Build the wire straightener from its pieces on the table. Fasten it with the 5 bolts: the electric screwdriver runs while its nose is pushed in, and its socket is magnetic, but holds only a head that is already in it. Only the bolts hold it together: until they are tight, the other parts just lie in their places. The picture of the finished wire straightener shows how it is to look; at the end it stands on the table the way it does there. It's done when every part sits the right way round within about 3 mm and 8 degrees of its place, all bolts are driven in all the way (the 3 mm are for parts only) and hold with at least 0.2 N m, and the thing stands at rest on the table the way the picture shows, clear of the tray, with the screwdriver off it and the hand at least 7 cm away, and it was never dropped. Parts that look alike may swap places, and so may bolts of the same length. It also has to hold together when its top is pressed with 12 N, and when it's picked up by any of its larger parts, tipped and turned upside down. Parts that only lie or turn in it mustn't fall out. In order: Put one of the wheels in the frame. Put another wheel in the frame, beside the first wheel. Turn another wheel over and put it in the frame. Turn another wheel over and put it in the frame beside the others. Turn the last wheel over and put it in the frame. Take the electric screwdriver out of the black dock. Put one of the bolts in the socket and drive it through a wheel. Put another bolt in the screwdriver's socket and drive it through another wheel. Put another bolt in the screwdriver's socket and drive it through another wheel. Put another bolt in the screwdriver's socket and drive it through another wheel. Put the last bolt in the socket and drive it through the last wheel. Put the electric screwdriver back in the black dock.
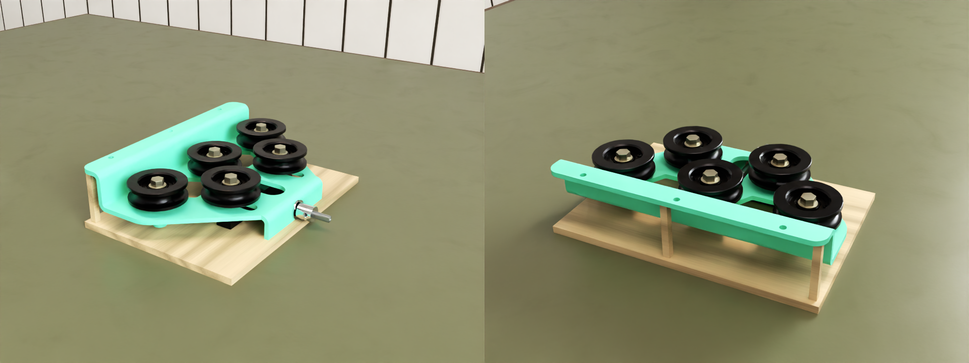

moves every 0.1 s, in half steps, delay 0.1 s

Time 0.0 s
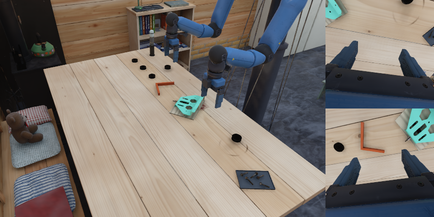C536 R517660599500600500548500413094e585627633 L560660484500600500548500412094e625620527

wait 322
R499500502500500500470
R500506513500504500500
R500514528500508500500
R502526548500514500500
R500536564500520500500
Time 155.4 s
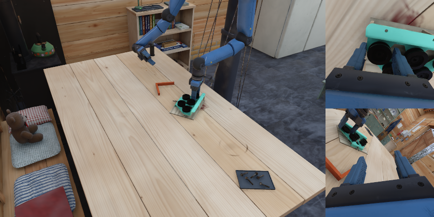C536 R485675625548499412456413476064e514620684 L556713571500600500457500410057e624629604

R500480500e506484500 L500480500e502480501
R500470500e500468500 L502470501e500468500
R502470501e498466499 L502470501e500468500
R502482501e500480500 L500482500
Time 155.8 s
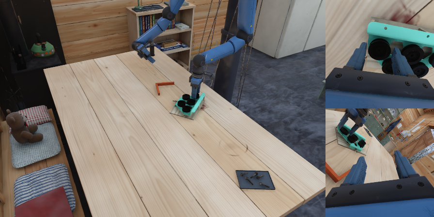C536 R485670625548500412456413476064e514617685 L556708571500600500457500410057e624625604

hold
hold
hold
hold
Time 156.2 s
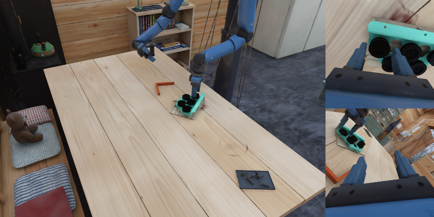C536 R485669625548500412456413476064e514614685 L556707571500600500457500410057e624623604

hold
hold
hold
hold
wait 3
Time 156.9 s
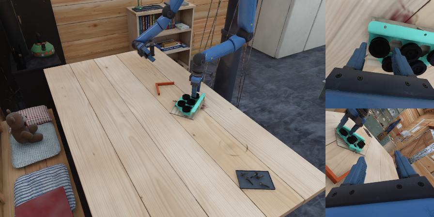C536 R485669625548500412456413476064e514614685 L556707571500600500457500410057e624623604

hold
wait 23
R497500503501500503503 L500494500
R489502513506500507500 L502482501
R479504527510498512500 L502468501
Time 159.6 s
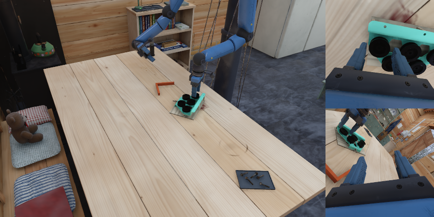C536 R484669625548501412457413475064e514614685 L556706571500600500457500410057e624623604

R467506543515498516495 L500454500
R455508558522498521500 L500452500
R448508572528500523500 L502464501
R444508582530500524505 L502478501
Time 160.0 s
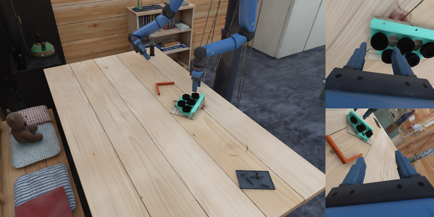C536 R476671636548520414470412463067e514614688 L556697571499600500457500410057e627623605

R446506582530502522500 L500490500
R448502583531504520500
R452500584531506520500
R455498588532508518500
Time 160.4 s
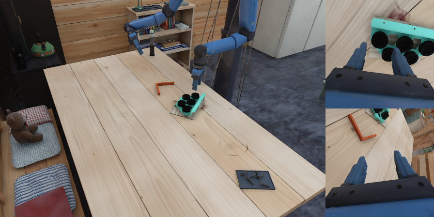C536 R464672655540547421483419443062e514614694 L556695571500600500457500410057e627622605

R458496589532508516500
R461492592531508514500
R465490594531510514500
R469488595532514512500
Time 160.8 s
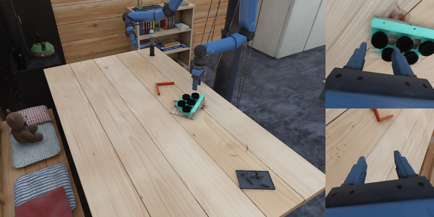C536 R454670675527569433488433427062e515614699 L556695571500600500457500410057e627622605

R476486598533514510500
R483486598533514510500
R491488599533514510500
R500488598533516508500
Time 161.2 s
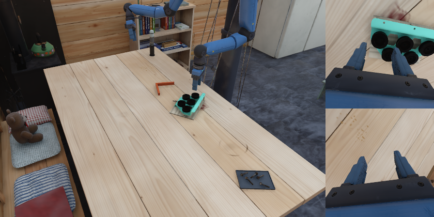C536 R449667697514585450484452414062e517615703 L556695571500600500457500410057e627622605

R509486602534516506500
R518482601533516504500
R526478597533518504500
R539478591531518503500
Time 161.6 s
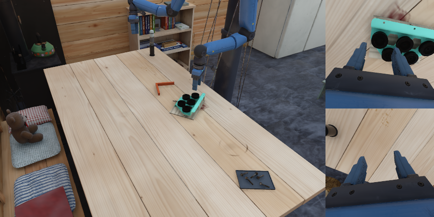C536 R451663720504596472474474407062e521616705 L556695571500600500457500410057e627622605

R551482587529518502500
R563492577525518501500
R574504559522514499500
R580514543517510500500
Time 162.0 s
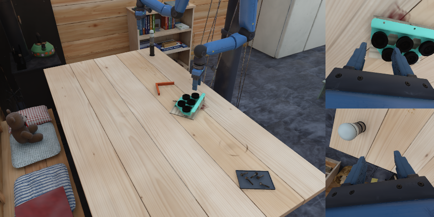C536 R463660739500600492461492408062e530619706 L556695571500600500457500410057e627622605

R579520527511506500500
R567520516506504500500
R548514509504502500500
R528508504
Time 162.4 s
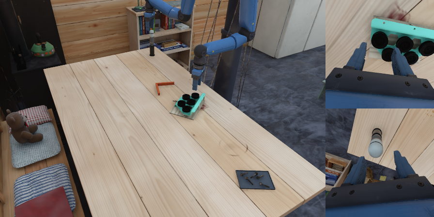C536 R479664745499600499457499410062e542623701 L556695571500600500457500410057e627622605

R510504502
R502502501
hold
hold
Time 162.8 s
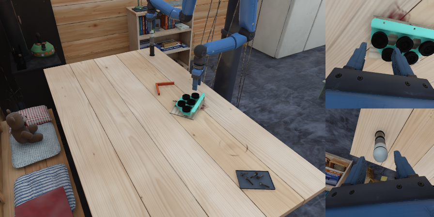C536 R481665745499600500457500410062e545624699 L556695571500600500457500410057e627622605

hold
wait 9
R501504498
R499516497
R499532497
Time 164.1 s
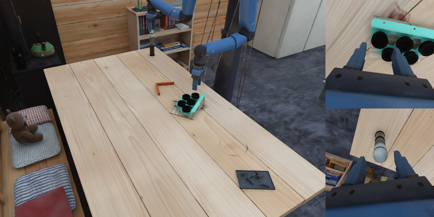C536 R481666745499600500457500410062e545624699 L556695571500600500457500410057e627622605

R500544500
R502550501
R502554501
R502552501
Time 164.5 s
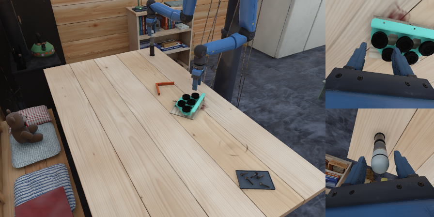C536 R481676745500600500457500410062e546624698 L556695571500600500457500410057e627622605

R500542500
R500530500
R500516500
hold
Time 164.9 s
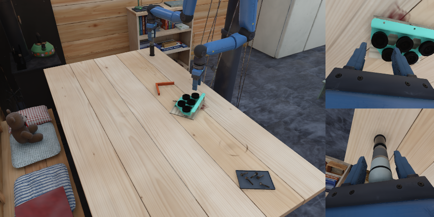C536 R481685745500600500457500410062e546624698 L556695571500600500457500410057e627622605

hold
R502498501500502500460
R502500501500502500460
R500500500500500500460
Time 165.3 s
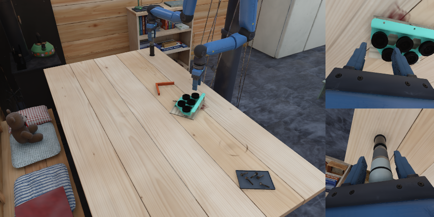C536 R482685745499600500456500410062e547624698 L556695571500600500457500410057e627622605

hold
R500500500500500500460
R500500500500500500460
hold
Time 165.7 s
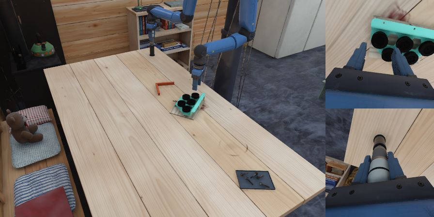C536 R481685745499600500456499410036e547624698 L556695571500600500457500410057e627622605

hold
hold
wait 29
R501494503 L501498498500496500460
R502484501 L498496495500492500460
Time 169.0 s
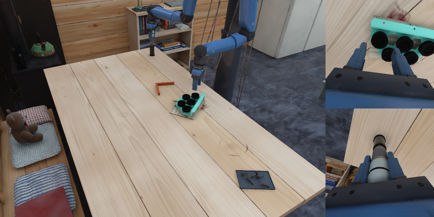C536 R481685745499600499456499410036e547624698 L556695571500600500457500410057e627622605

R500470500 L496494488500486500460
R498454499 L497494480500476500500
R500448500 L498494471500466500500
R500448500 L495490466498460499500
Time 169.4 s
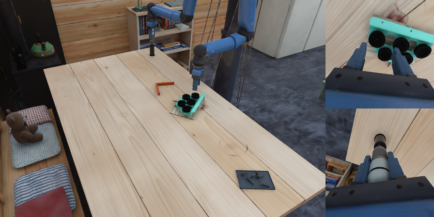C536 R481679745499600500456500410036e547624698 L555694569500600500468500405057e625623605

R501448498 L493488461498452499460
R501448498 L493488455500444500500
R501450498 L493490450500442500500
R500450496 L491490450500440500500
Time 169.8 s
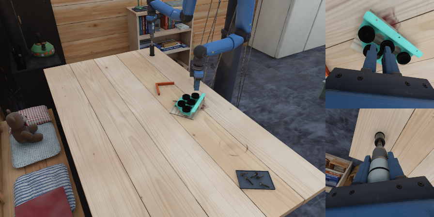C536 R482668745499600500456500410036e546624699 L554691560500600500504500400017e620624604

R499456480 L493492450500440500500
R498466459 L493496450500440500500
R498484442 L493500450498440499500
R498504437 L493504450498438499500
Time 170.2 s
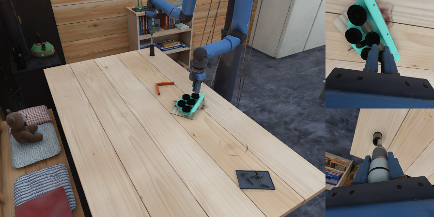C536 R481659740499600500456500410036e546624698 L552690549500600500549500413013e613625600

R500520442 L493510450500438500500
R501528456 L493512450500440500500
R501526468 L493516450500440500500
R501518481 L493520449500440500500
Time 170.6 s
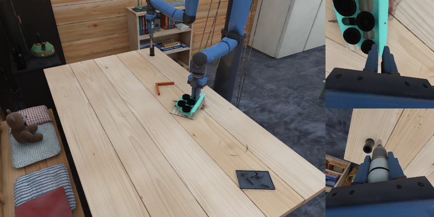C536 R481663728500600500456500410036e551625694 L551692537500600500584500445013e606625594

R500510489 L493526449498440499500
L493532450498440499500
L493534450500440500500
L495532451499440502500
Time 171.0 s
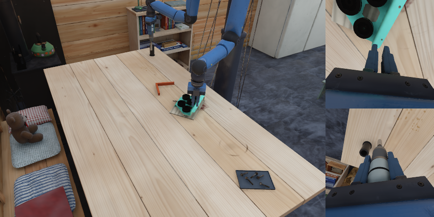C536 R481666725499600500456499410036e553625693 L549698526500600500599500490013e600624586

L496532454497444501500
L494530459498450499500
L495526466500458500500
L497520473500466500500
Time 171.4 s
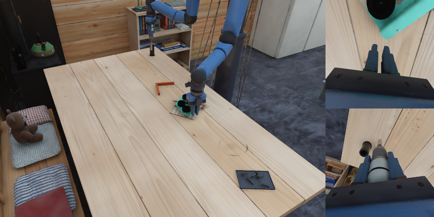C536 R481666725499600500456499410036e553625693 L548706516500600500595500533013e594621576

L497514480500474500500
L497508486499484502500
L498504493499492502500
R502498501 L501502498
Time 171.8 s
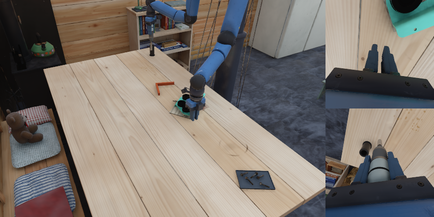C536 R481666725499600500456500410036e553625693 L547709511499600500586500551013e590619571

hold
hold
hold
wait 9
B500505500
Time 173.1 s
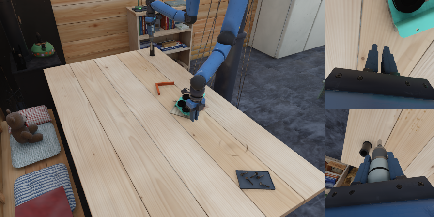C536 R481666725499600500456500410036e553625693 L547709511499600500585501552013e590619570

B500512500
B500519500
B500525500
B500532500
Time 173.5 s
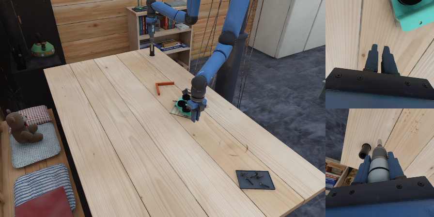C536 R483667722500600499456499410036e555625689 L549709507499600500585501552013e592619566

B500538500
B500543500
B500547500
B500550500
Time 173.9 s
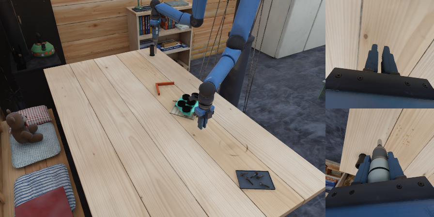C536 R491666706499600500456499410036e563625674 L557709492499600500585501552013e600619552

B500553500
B500556500
B499558500
B499559500
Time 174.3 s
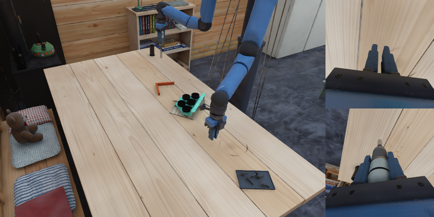C536 R503666686499600500456499410036e574625653 L569709472499600500585501552013e612619531

B500559500
B500557500
B500555500
B500553500
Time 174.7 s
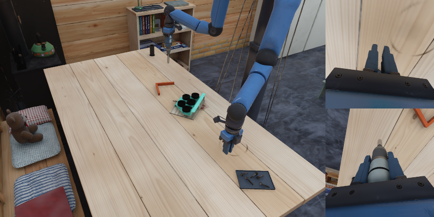C536 R516666662499600500456500410036e587625630 L582709448499600500585501552013e625619508

B500550500
B500545500
B500541500
B500536500
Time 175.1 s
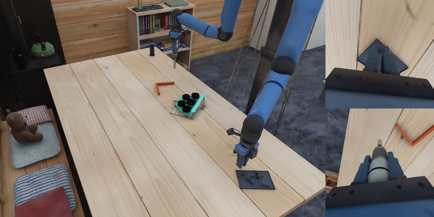C536 R527666643499600500456500410036e598625611 L593710429499600500585501552013e636619488

B500530500
B500523500
B500517500
B500510500
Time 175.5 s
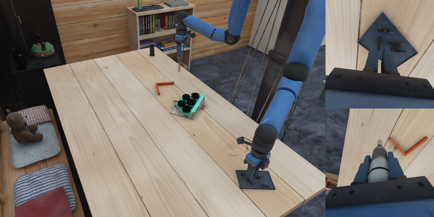C536 R534666630499600500456500410036e605625599 L600710416499600500585501552013e642619476

hold
hold
hold
hold
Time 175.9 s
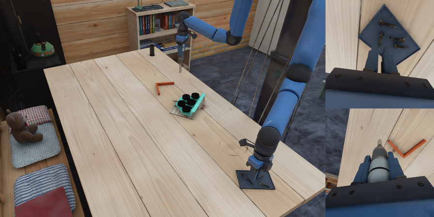C536 R535666629499600500456500410036e606625597 L601709414499600500585501552013e643619474

hold
hold
hold
hold
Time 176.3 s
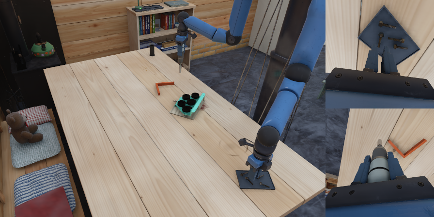C536 R534666629499600500456499410036e606625597 L600709415499600500585501552013e643619474

hold
hold
hold
hold
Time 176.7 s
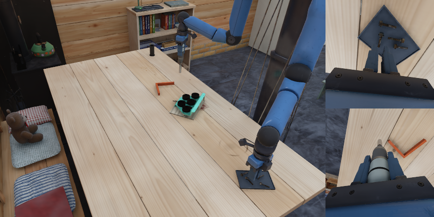C536 R534666629499600500456499410036e606625597 L600709415499600500585501552013e643619474

hold
hold
hold
hold
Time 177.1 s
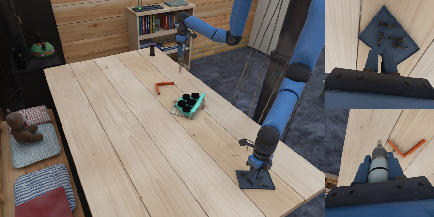C536 R534666629499600500456500410036e606625597 L601709415499600500585501552013e643619474

hold
hold
hold
hold
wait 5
